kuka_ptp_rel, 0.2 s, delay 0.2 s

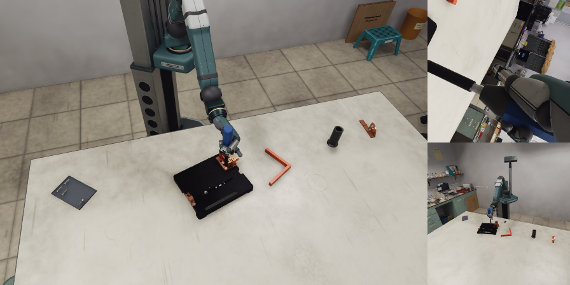R joints 55 38 105 -33 -74, 436 -588 219, -7 -91 -41, 100 -8 1, 0, tips 65 96 79, 21 34 82, 5 28 68. Torso joints 606. Base. Camera 589 -1201 1047, -18 62 -76, 96 29 0

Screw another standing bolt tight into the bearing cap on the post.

PTP_REL {A1 -1.34, A2 -3.62, A3 7.28, A4 -3.51, A5 0.08}
GRIP(0.2)
